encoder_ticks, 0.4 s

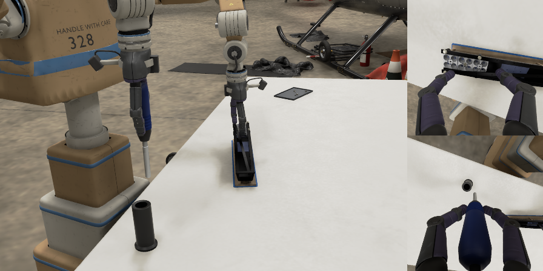R joints 125 26 -124 91 -72 31 34, 428 -262 261, -3 1 -100, -45 89 3, 26, tips 0 -22 146, 0 21 146. L joints 96 21 -118 92 -68 4 -72, 394 231 77, -4 7 -100, 61 -78 -8, 79, tips 0 48 146, 0 -48 147. Torso joints 507. Base. Camera 953 -918 558, -47 80 -37, 87 49 -6
3469,2340,642,3084,1226,2402,2433,26,0,-22,146,0,21,146,3138,2292,707,3096,1269,2089,1229,79,0,48,146,0,-48,147,507,0,0,2048

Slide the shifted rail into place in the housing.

3470,2341,642,3084,1225,2403,2434,11,0,-6,140,0,-4,136,3137,2292,707,3097,1271,2088,1228,79,0,48,147,0,-47,147,507,0,0,2048
